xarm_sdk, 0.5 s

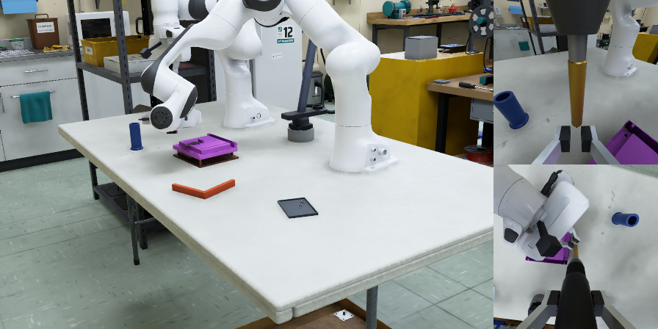R 456 -128 300, -1 0 -100, 21 -98 -1, 34. L 464 -116 132, -49 -84 -23, -87 50 0, 12. Camera 1185 1633 555, -48 -82 -31, -86 51 -4
right.set_servo_cartesian([455.9, -127.6, 300.2, -179.7, 0.5, 12.0])
right.set_gripper_position(361)
left.set_servo_cartesian([463.8, -115.7, 131.6, 179.0, -76.5, -119.2])
left.set_gripper_position(125)

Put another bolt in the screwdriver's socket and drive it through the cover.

right.set_servo_cartesian([456.0, -127.5, 300.8, -179.7, 0.4, 12.0])
right.set_gripper_position(256)
left.set_servo_cartesian([478.1, -72.9, 140.6, 180.4, -74.6, -120.7])
